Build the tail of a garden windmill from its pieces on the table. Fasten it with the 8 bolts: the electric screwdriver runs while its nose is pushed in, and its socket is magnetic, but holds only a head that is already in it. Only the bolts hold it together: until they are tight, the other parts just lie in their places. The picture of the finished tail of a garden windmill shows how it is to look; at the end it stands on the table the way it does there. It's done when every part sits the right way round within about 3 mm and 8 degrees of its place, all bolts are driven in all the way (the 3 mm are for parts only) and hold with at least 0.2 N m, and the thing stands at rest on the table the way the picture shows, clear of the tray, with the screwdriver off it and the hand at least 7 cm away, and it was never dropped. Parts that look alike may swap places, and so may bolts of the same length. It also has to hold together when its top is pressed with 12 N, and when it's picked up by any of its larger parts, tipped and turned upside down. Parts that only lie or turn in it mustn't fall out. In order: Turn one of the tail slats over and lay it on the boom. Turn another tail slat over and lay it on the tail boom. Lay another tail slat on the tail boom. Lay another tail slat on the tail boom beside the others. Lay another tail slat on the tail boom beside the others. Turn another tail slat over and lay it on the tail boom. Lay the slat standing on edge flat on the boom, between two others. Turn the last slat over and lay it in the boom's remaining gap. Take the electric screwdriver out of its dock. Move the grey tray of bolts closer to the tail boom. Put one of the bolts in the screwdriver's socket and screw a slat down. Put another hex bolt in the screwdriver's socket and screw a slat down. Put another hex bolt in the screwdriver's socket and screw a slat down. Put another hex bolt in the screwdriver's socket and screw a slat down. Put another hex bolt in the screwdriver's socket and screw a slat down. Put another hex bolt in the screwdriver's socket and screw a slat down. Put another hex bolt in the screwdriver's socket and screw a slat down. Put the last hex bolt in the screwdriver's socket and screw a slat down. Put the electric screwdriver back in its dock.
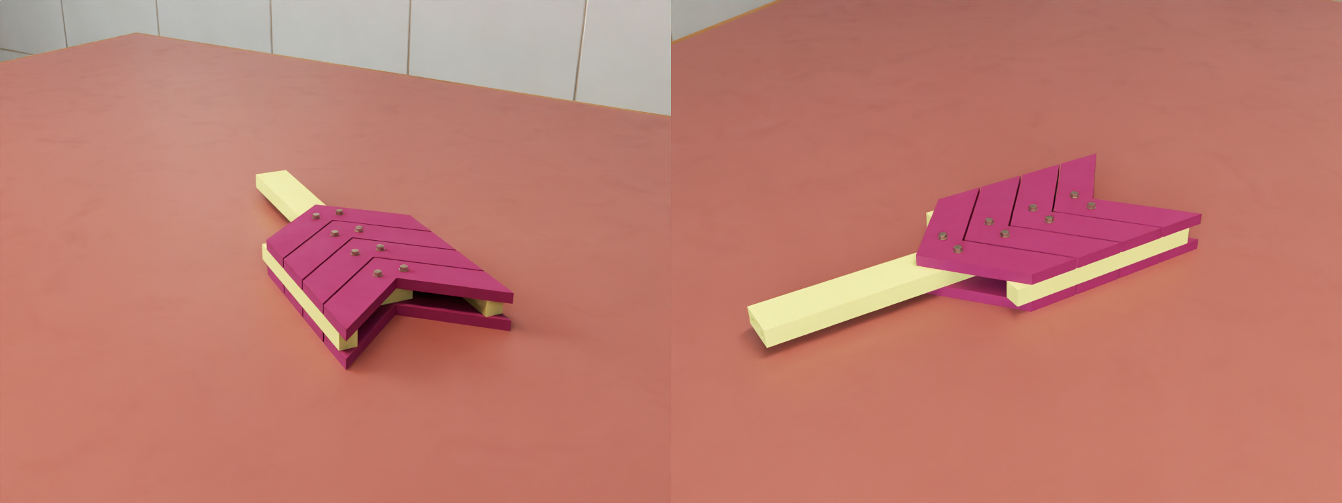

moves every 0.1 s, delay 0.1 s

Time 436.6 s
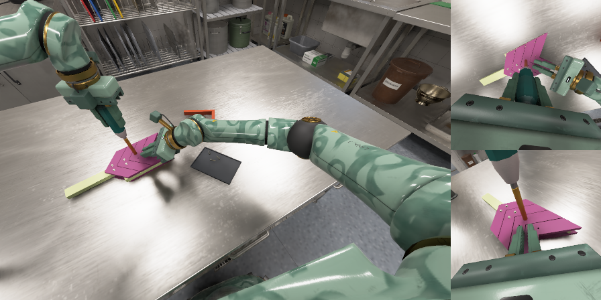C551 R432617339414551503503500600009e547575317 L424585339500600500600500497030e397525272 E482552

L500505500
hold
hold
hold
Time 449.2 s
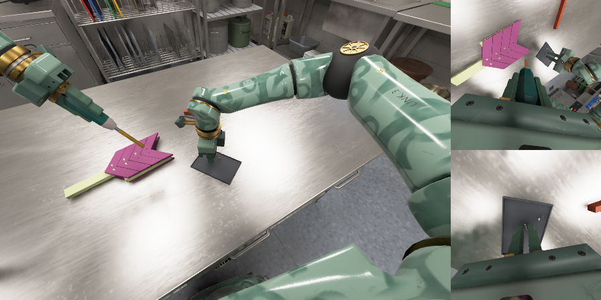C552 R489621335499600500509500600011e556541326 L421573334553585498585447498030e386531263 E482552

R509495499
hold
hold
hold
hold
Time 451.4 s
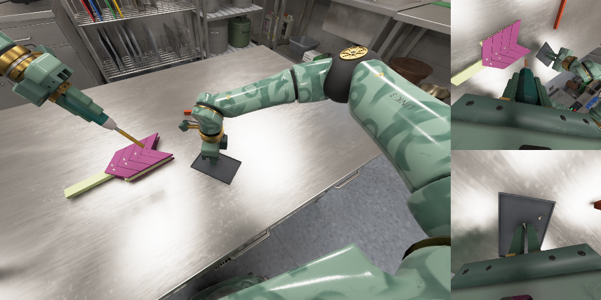C552 R490626335500600500509500600008e557543326 L421573334553585498585447498030e386531263 E482552

hold
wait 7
R500499499
R500497499
R499490499500500501500
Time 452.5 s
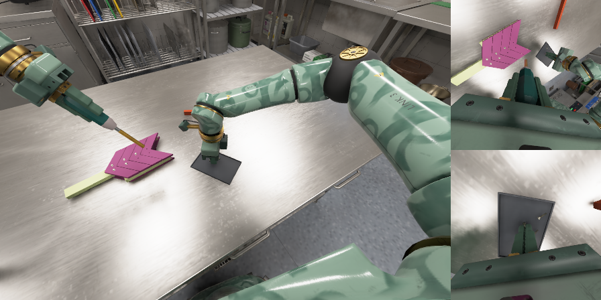C552 R490626335500600500509500600002e557543326 L421573334553585498585447498030e386531263 E482552

R496483499500500502500
R489478499501499506500
R481476499501499510500
R471476498500499516500
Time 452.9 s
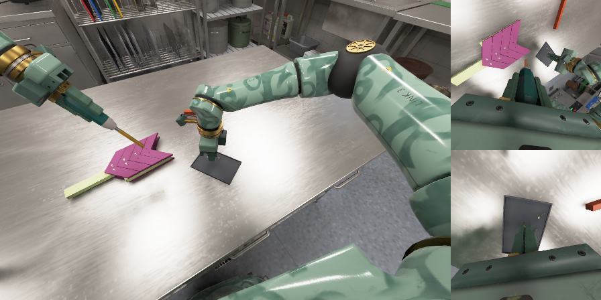C552 R488619335495600501508500600002e559541326 L421573334553585498585447498030e386531263 E482552

R461477497500499523500
R456481497501498528500
R456486498502498531500
R456489498502499533500
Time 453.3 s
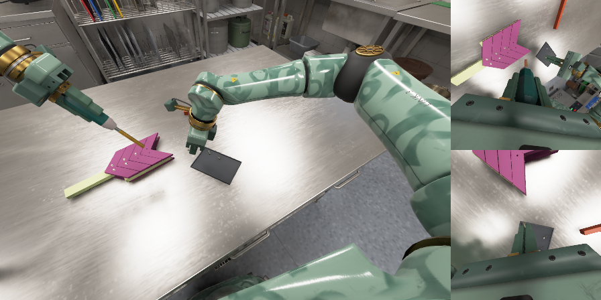C552 R472610335464593501506501600002e562544326 L421573334553585498585447498030e386531263 E482552

R455488498502499535500e509538492
R459490499502500531500
R466495498501500524500
R473501498501500516500
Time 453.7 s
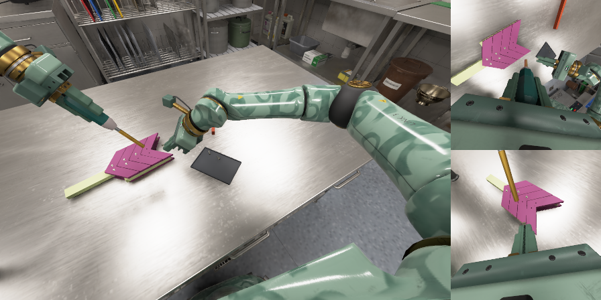C552 R453605334426567503504500600002e565559323 L421573334553585498585447498030e386531263 E482552

R479506500501500509500
R486508500
R491507499
R496504499
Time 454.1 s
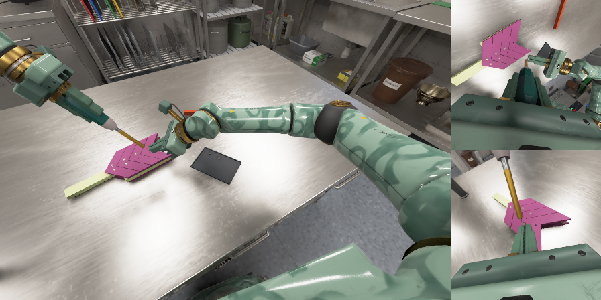C552 R443607334416554503503500600002e560568321 L421573334553585498585447498030e386531263 E482552

hold
R501500499
hold
hold
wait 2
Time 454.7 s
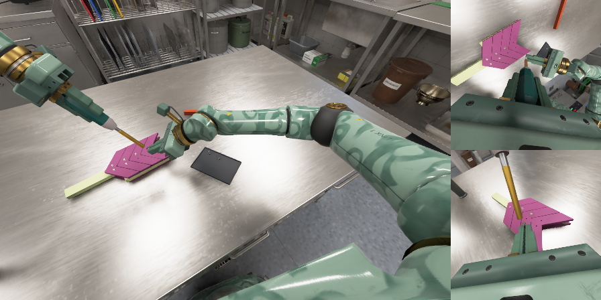C552 R442608334416554503504500600002e559568320 L421573334553585498585447498030e386531263 E482552

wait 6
R500499499500500500508
R500499498
R499497497
R499496496
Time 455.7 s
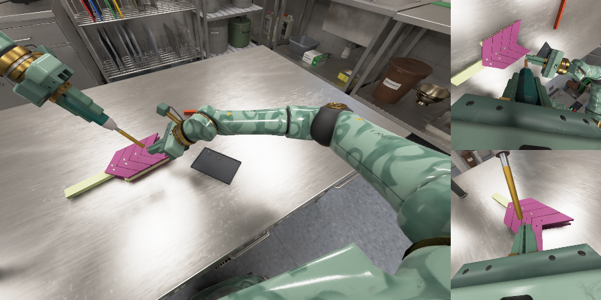C552 R442608334416554503504500600002e559568320 L421573334553585498585447498030e386531263 E482552

R498495497500500500508
R498495498
R498495499
R497494499
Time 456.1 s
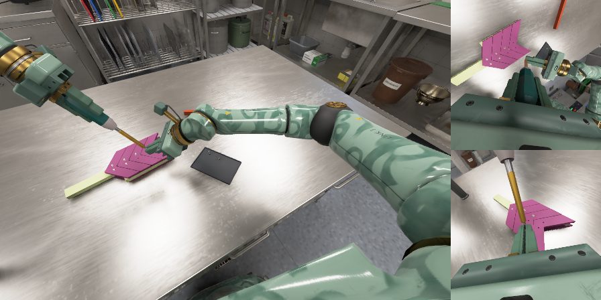C552 R441606333416554503504500600002e558568321 L421573334553585498585447498030e386531263 E482552

R496493500
R496492500
R497494499
R498494499
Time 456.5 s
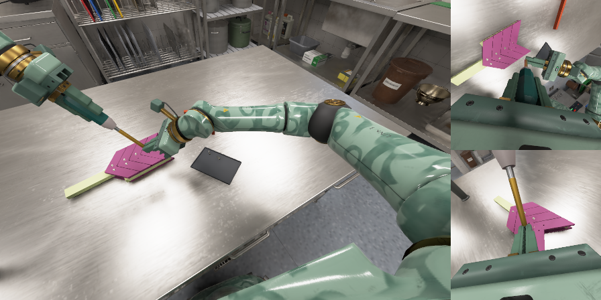C552 R440605333417555503504500600002e557567321 L421573334553585498585447498030e386531263 E482552

hold
R499498499
R501500498
R502501498
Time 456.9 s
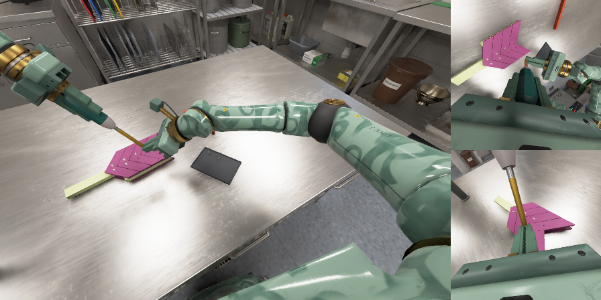C552 R440604333416555503504500600002e557566321 L421572334553585498585447498030e386531263 E482552

R502501499
R501501499
hold
hold
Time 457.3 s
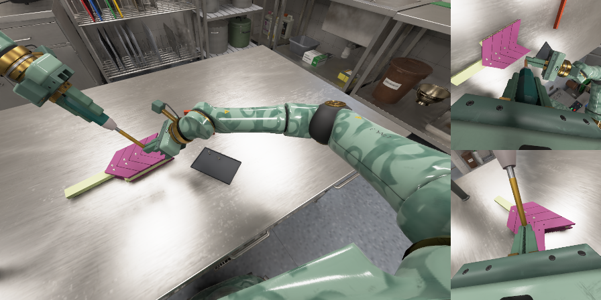C552 R440605333416554503504500600002e558567321 L421573334553585497585447498030e386531263 E482552

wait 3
R500500500500500500514
R500500500500500500507
hold
R501499499
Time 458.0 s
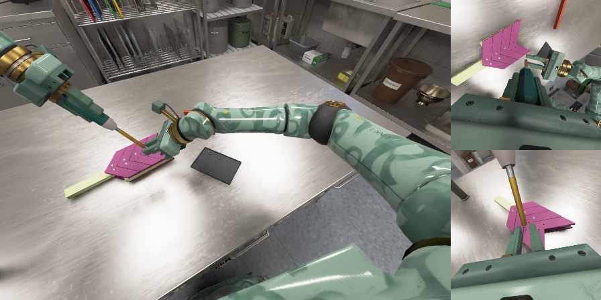C552 R440605333416554503504500600015e558567321 L421573334553585498585447498030e386531263 E482552

hold
R501499499
R502500499
R505500499
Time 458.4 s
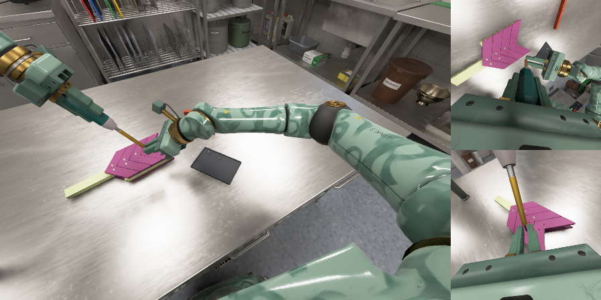C552 R440605333416554503504500600009e558567321 L421573334553585498585447498030e386531263 E482552

R508500500 L501499500500500502500
R504505501500500501500 L503499500501500506500
R496512502 L506498500501500510500
R489518501500500501500 L507499500501500515500
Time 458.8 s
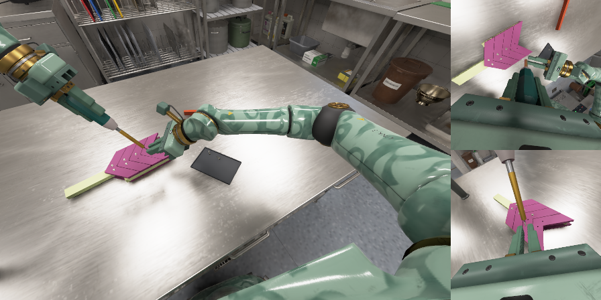C552 R442607333416554503504500600009e560568320 L422573334547588498588453497030e386530263 E482552

R486521501 L508499500501500518500
R488520500 L509499500501500521500
R492514501501500501500 L510498500501500522500
R497509500 L509500500501500519500
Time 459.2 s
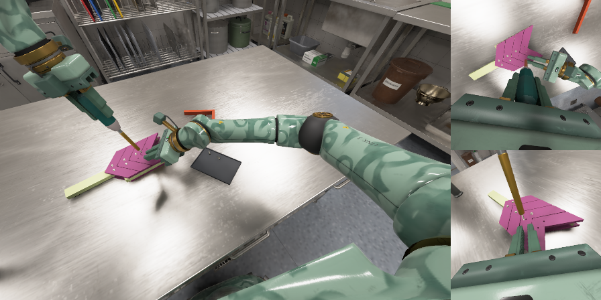C552 R436616334415553503504500600009e553573318 L425574334520598500598480497029e390524265 E482552

R499505500 L507503500501500514500
R500504500 L504505500500500509500
L502508500500500504500
L501509500500500501500
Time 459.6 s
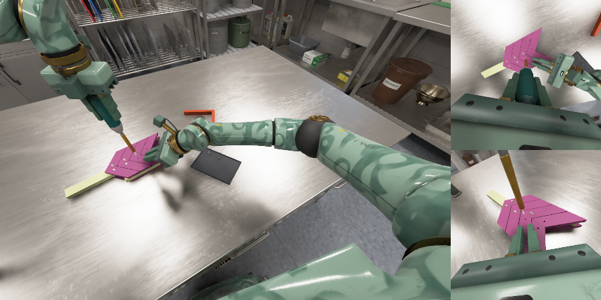C552 R435617334414551503503500600009e552575318 L428576335500600501600500497030e395519269 E482552

L500507499
hold
L500499500
hold
hold
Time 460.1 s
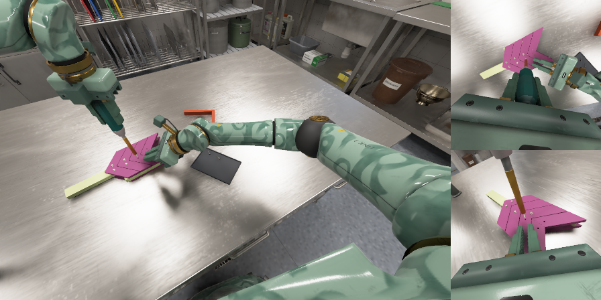C552 R435617334414551503503500600009e552575318 L428579335500600501600500497030e395521270 E482552

hold
hold
hold
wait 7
L500500500
